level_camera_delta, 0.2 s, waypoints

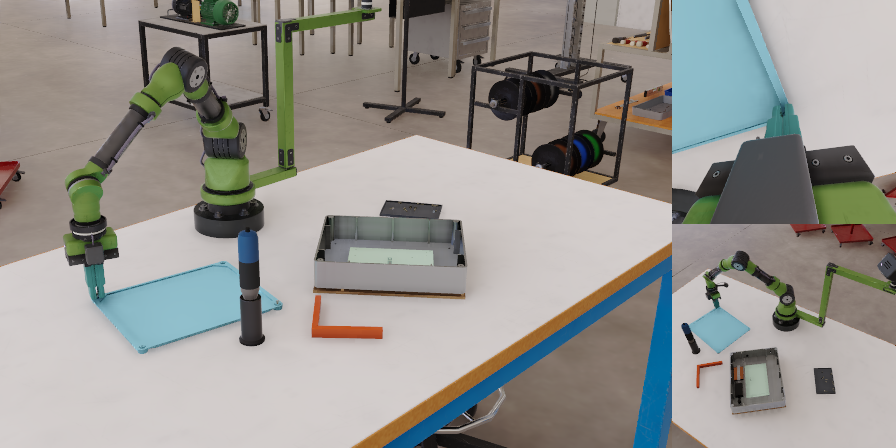R -474 774 1487, 0 100 0, -91 0 -43, 5. Camera 803, 0 39 92, 100 0 0

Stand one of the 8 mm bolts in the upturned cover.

R500503500500500500499
